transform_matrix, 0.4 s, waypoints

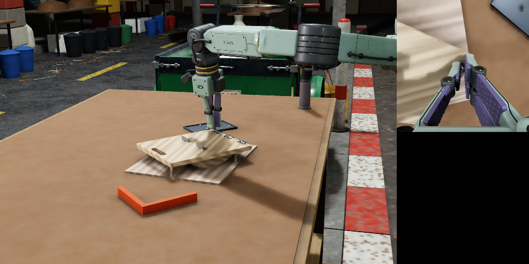R 769 44 72, -4 -15 -99, -29 -95 16, 5. Base. Camera 386 1511 483, 27 -92 -28, -96 -27 -2
matrix: 0.957 -0.287 -0.042 0.769 -0.290 -0.945 -0.150 0.044 0.004 0.156 -0.988 0.072; gripper: 0.005
base: 0.000 0.000 0.000

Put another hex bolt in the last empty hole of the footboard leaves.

matrix: 0.957 -0.287 -0.041 0.769 -0.289 -0.945 -0.150 0.044 0.004 0.155 -0.988 0.066; gripper: 0.000
